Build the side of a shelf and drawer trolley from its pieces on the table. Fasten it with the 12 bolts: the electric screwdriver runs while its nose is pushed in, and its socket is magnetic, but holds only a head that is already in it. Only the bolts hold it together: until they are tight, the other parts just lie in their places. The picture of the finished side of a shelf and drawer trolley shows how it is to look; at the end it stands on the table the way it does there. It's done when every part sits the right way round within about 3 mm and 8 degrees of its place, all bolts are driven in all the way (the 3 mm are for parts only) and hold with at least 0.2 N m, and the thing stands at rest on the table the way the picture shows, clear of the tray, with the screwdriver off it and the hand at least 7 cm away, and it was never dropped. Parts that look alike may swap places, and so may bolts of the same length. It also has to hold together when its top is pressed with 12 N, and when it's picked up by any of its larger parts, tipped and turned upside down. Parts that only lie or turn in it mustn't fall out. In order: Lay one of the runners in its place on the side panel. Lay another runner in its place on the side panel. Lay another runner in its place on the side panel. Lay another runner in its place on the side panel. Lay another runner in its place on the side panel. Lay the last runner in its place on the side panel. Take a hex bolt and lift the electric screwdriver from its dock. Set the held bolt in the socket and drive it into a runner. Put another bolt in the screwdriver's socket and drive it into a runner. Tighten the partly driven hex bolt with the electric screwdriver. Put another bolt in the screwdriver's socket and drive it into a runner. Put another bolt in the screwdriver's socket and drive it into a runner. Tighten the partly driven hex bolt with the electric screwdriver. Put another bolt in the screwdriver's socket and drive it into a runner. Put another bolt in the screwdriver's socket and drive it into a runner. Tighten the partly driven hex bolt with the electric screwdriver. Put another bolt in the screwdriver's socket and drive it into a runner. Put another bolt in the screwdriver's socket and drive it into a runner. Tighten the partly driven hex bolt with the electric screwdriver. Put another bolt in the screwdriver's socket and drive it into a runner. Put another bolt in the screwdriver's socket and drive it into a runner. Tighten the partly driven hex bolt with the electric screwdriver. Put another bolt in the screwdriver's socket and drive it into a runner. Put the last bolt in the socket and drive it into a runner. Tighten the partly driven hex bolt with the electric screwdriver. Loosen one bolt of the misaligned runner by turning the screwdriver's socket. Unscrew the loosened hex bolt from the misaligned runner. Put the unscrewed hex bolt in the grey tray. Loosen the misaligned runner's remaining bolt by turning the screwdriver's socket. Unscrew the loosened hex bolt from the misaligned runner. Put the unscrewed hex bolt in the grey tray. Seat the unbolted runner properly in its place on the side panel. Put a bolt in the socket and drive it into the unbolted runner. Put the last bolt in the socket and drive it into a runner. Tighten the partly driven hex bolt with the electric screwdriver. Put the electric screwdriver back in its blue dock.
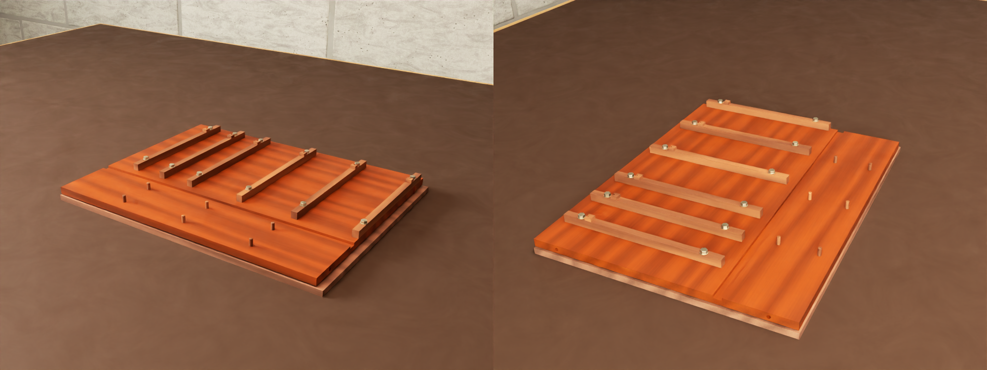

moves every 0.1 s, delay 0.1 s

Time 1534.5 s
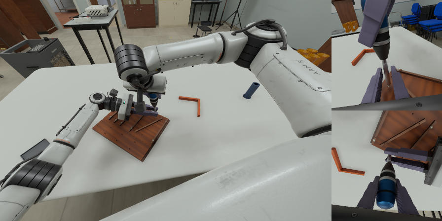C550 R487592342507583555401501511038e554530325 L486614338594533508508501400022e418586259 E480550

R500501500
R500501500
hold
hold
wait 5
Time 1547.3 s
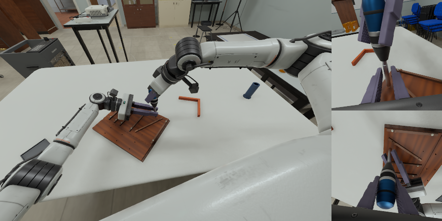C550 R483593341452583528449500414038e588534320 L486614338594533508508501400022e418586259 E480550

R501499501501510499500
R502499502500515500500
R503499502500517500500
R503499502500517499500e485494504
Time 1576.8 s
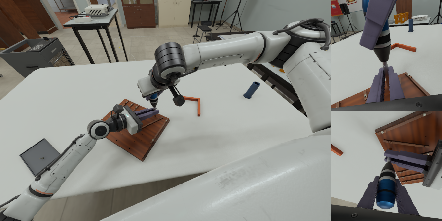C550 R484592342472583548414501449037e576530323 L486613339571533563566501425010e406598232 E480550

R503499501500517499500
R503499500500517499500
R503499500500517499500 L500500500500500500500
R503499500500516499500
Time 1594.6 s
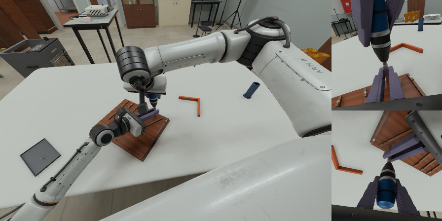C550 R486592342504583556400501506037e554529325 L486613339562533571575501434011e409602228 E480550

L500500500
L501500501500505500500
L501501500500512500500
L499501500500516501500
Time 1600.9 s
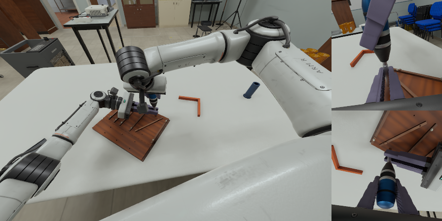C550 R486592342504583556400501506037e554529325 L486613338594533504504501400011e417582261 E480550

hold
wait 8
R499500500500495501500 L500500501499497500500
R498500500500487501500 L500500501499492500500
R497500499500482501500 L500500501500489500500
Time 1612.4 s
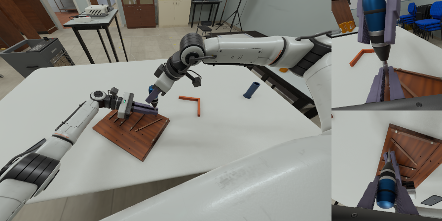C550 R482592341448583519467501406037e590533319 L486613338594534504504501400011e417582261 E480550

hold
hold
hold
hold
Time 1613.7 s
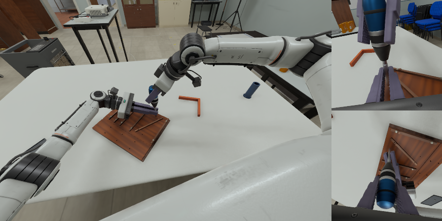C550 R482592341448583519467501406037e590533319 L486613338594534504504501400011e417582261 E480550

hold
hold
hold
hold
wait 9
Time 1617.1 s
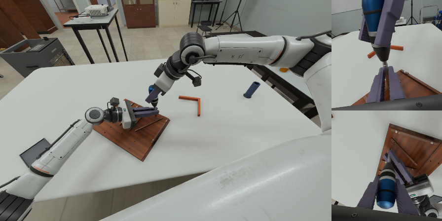C550 R482592341448583519467501406037e590533319 L487613338583534544546501411010e405592242 E480550

L498500502500487500500
L498500502500487500500
L498500502500488499500
L499500502500488499500
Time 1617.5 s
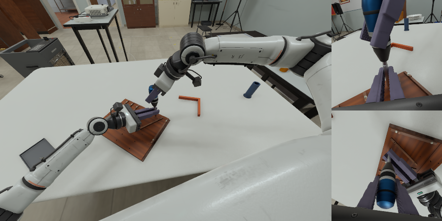C550 R482592341448583519467501406037e590533319 L487612339573534560563502422011e401592236 E480550

L499500502500488499500e515519485
L499500502500492499500
hold
L499500501500499500500
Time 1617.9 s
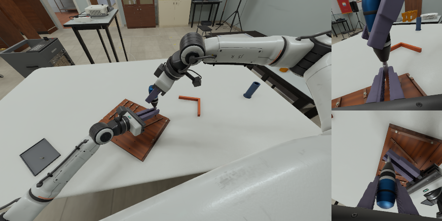C550 R482592341448583519467501406037e590533319 L487613339564534569573501432010e405599231 E480550

hold
hold
hold
hold
hold
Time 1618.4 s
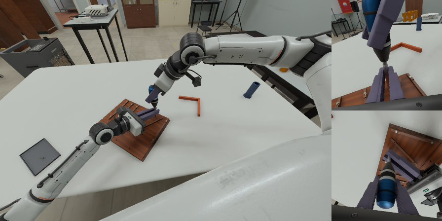C550 R482592341448583519467501406037e590533319 L487612339564534570573501432010e406599231 E480550

hold
L499500501
hold
hold
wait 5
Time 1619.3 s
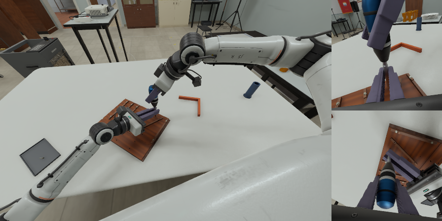C550 R482592341448583519467501406037e590533319 L487612339564534569573501432010e406599231 E480550

hold
hold
hold
hold
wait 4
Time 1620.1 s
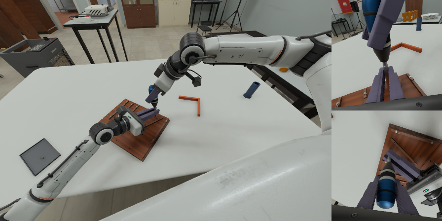C550 R482592341448583519467501406037e590533319 L487612339564534569573501432010e406599231 E480550

hold
hold
hold
hold
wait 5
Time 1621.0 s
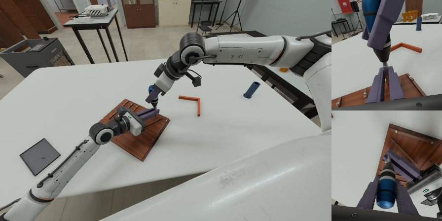C550 R482592341448583519467501406037e590533319 L487612339564534569573501432010e406599231 E480550

hold
hold
hold
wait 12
L499501501500500500514
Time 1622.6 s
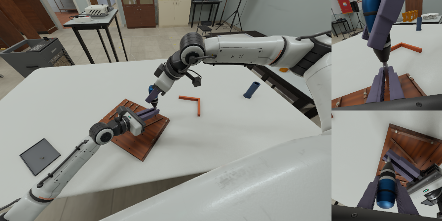C550 R482592341448583519467501406037e590533319 L487612339564534570573501432010e406599231 E480550

L499501501500500500510
hold
hold
L501500499500501500500
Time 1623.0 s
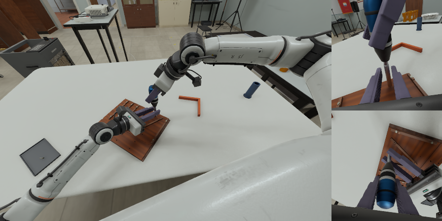C550 R482592341448583519467501406037e590533319 L486612339563534570573502432024e406599231 E480550

L503500498500507500500
L502501498499514500500
L500500499499516500500
L500500498500517500500
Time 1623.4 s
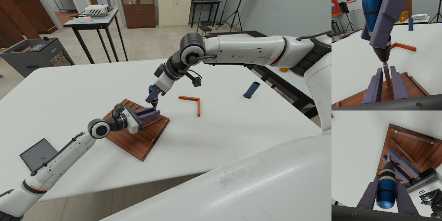C550 R482592341448583519467501406037e590533318 L486613339572534560564501423020e402594235 E480550

R500499499 L502499497500518500500
L502499498500517499500
L502499498500517499500
L501500498500517500500
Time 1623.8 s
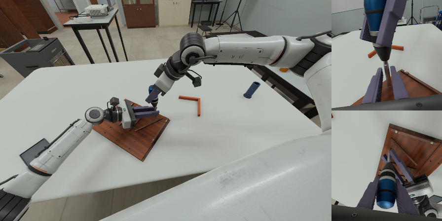C550 R482592341448583519467501406037e590533318 L486613338586533539541500409020e403590242 E480550

L501500498500517501500
L501500498500517501500
L500500498500517500500
L500500498500515500500
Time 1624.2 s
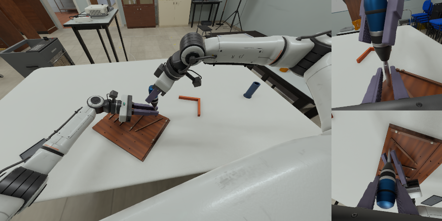C550 R482592340448583519467501406037e590533318 L486613338593533515516501401020e410586254 E480550

L501500498500509500500
hold
hold
L499500500500500501480
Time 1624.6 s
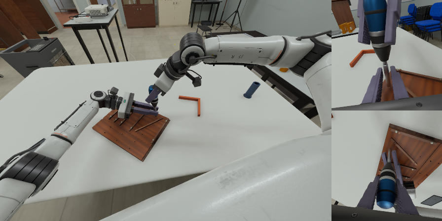C550 R482592341448583519467501406037e590533318 L487612338594533504504501400020e417581261 E480550

hold
hold
hold
hold
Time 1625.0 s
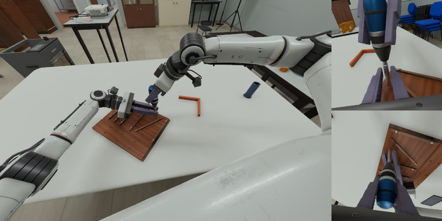C550 R482592340448583519467501406037e590533318 L486612338594534504504501400014e416581261 E480550

R500500500
hold
hold
hold
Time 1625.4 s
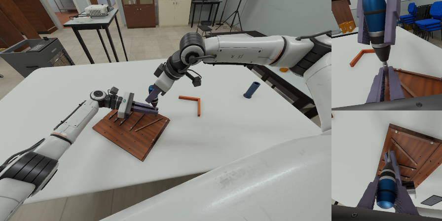C550 R482592341448583519467501406037e590533319 L486612338594534504504501400010e416581261 E480550

hold
hold
hold
hold
hold
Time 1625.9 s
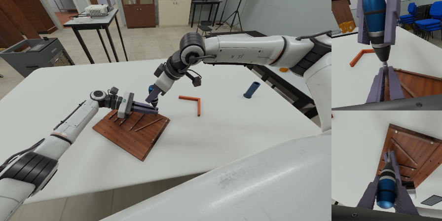C550 R482592341448583519467501406037e590533319 L486612338594534504504501400010e416581261 E480550

hold
hold
hold
hold
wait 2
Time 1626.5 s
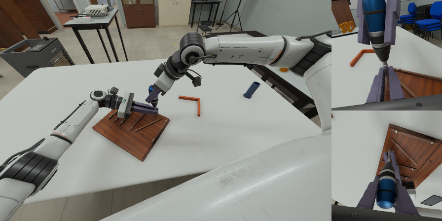C550 R482592341448583519467501406037e590533319 L486612338594534504504501400010e416581261 E480550

hold
hold
hold
hold
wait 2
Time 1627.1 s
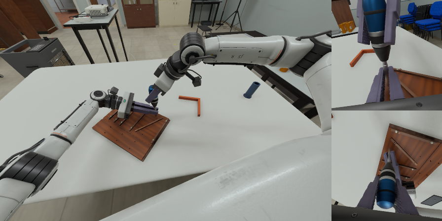C550 R482592341448583519467501406037e590533319 L486612338594534504504501400010e416581261 E480550

hold
hold
hold
hold
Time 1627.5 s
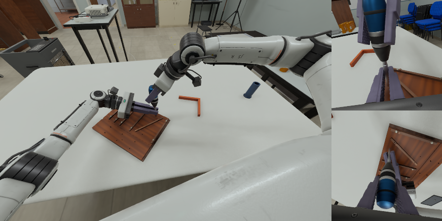C550 R482592341448583519467501406037e590533319 L486612338594534504504501400010e416581261 E480550

hold
hold
hold
hold
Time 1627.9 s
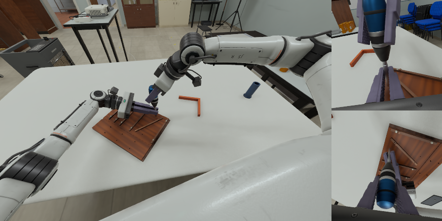C550 R482592341448583519467501406037e590533319 L486612338594534504504501400010e416581261 E480550

hold
hold
hold
hold
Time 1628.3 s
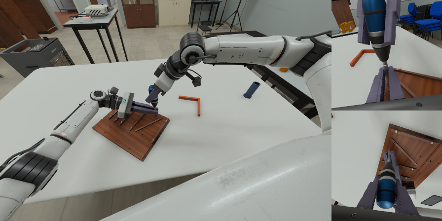C550 R482592341448583519467501406037e590533319 L486612338594534504504501400010e416581261 E480550

hold
hold
hold
hold
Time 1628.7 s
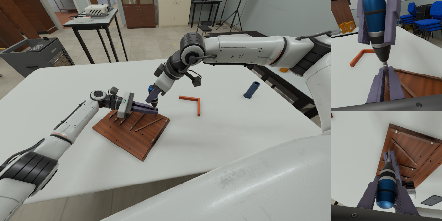C550 R482592341448583519467501406037e590533319 L486612338594534504504501400010e416581261 E480550

hold
hold
hold
hold
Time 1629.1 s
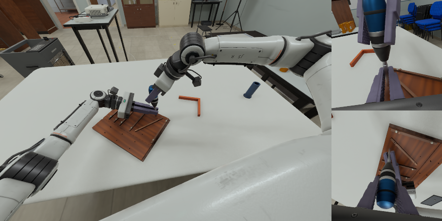C550 R482592341448583519467501406037e590533319 L486612338594534504504501400010e416581261 E480550

hold
hold
hold
hold
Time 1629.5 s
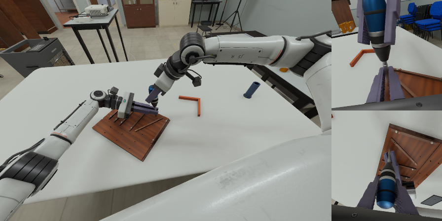C550 R482592341448583519467501406037e590533319 L486612338594534504504501400010e416581261 E480550

hold
hold
hold
hold
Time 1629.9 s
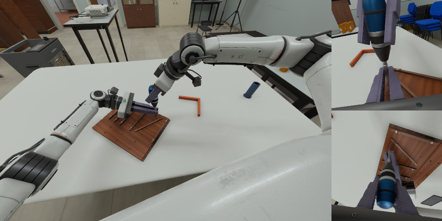C550 R482592341448583519467501406037e590533319 L486612338594534504504501400010e416581261 E480550

hold
L500500501500497500500
L500500501500491500500
R500500499 L500500502500488500500e481512479
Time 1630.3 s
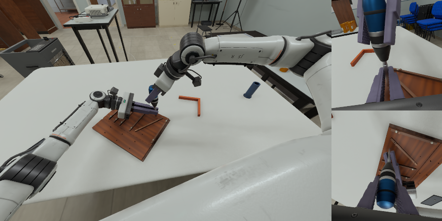C550 R482592341448583519467501406037e590533319 L486612338594534508508501400010e416582260 E480550

L500500502500488499500
L500500502500488499500
L500500502500488499500
L500501502500488500500
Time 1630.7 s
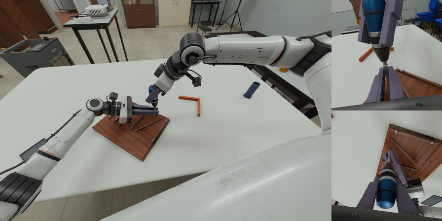C550 R482592341448583519467501406037e590533319 L487612338591534526527502404010e408587251 E480550

L499501502499487500500
L499501502500487500500
L499501502500488499500
L499501502500489499500
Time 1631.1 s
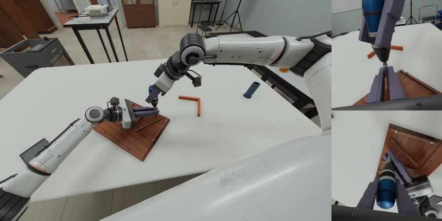C550 R482592341448583519467501406037e590533319 L487612338584534543545502411010e403590243 E480550

L498501502499488500500
L498501502499488500500
L498501502499488500500
L499501501500488500500
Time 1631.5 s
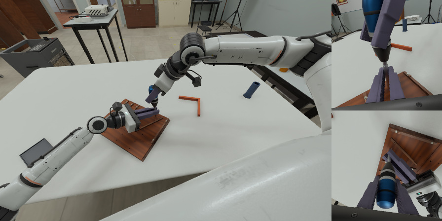C550 R482592341448583519467501406037e590533319 L487612339574534558561501421011e399590238 E480550

L499501501500488499500e509515487
L499501501500492500500
L499501501499496500500
hold
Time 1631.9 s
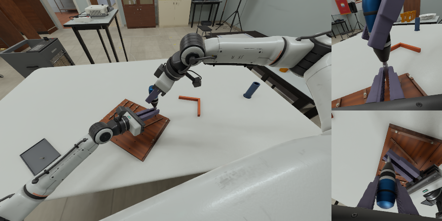C550 R482592341448583519467501406037e590533319 L487613339565533569572502431010e402595233 E480550

hold
hold
hold
hold
hold
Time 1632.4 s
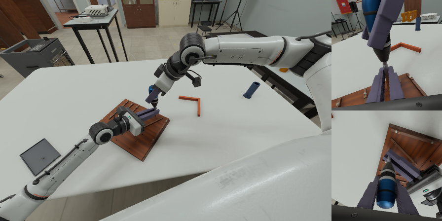C550 R482592341448583519467501406037e590533319 L487613339564534569573502431010e402596233 E480550

hold
hold
hold
hold
hold
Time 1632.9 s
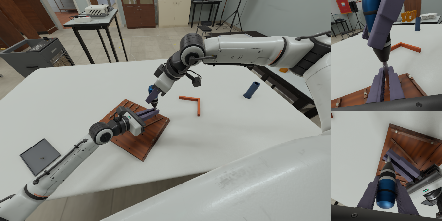C550 R482592341448583519467501406037e590533319 L487613339564534569573502431010e402595233 E480550

hold
hold
hold
hold
hold
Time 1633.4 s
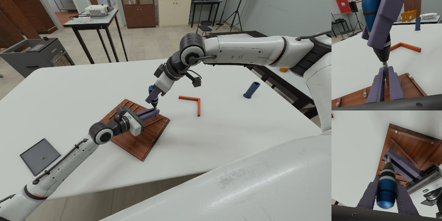C550 R482592341448583519467501406037e590533319 L487613339564534569573502431010e402595233 E480550

hold
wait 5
L499500501500500499500
hold
hold
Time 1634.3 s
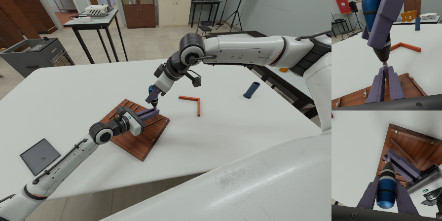C550 R482592341448583519467501406037e590533319 L487613339565533568572502431010e402595233 E480550

R501500500499500501500
hold
hold
R500500499
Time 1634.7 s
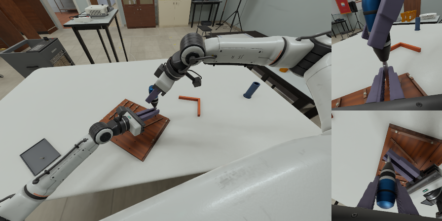C550 R482592341448583519467501406037e590533319 L487613339565534568572502431010e402595233 E480550

hold
hold
hold
hold
hold
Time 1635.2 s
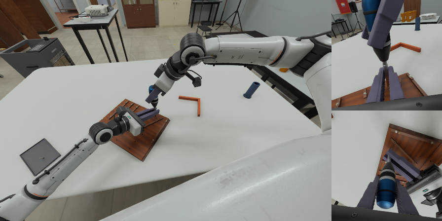C550 R482592341448583519467501406037e590533319 L487613339565533569572502431010e402595233 E480550

hold
hold
hold
hold
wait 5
